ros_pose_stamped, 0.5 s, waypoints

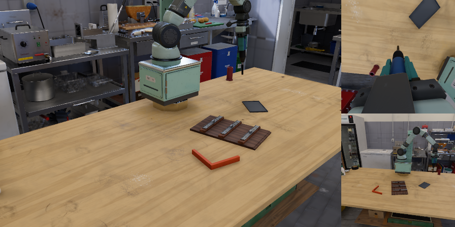R 117 443 271, 10 3 -99, 29 -96 0, 35. Camera 1220 -1065 647, -69 60 -40, 66 75 0
pose: {position: {x: 0.1174, y: 0.4430, z: 0.2705}, orientation: {x: -0.988, y: -0.149, z: -0.052, w: 0.007}}
gripper: {position: 0.0352}

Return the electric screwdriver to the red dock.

pose: {position: {x: -0.0298, y: 0.5691, z: 0.2694}, orientation: {x: -0.920, y: -0.390, z: -0.016, w: 0.004}}
gripper: {position: 0.0259}
